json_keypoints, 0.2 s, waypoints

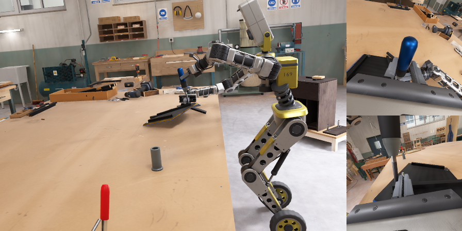R 528 -27 99, 9 100 0, 100 -9 0, 2. L 523 -24 254, 78 -37 -50, -43 -90 1, 34. Base. Camera 317 1846 521, 15 -95 -26, -99 -13 -8
{"right": {"points": [517.4, -147.0, 99.3, 516.9, -26.5, 98.9, 539.0, -28.4, 98.9]}, "left": {"points": [429.3, 20.8, 313.8, 511.4, -48.6, 254.0, 534.6, 0.4, 253.6]}, "base": [0.0, 0.0, 0.000]}

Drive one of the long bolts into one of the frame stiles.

{"right": {"points": [517.1, -146.3, 99.2, 515.4, -25.7, 99.1, 539.7, -27.8, 99.1]}, "left": {"points": [429.3, 20.2, 316.1, 517.9, -32.8, 254.2, 526.5, -14.6, 254.2]}}
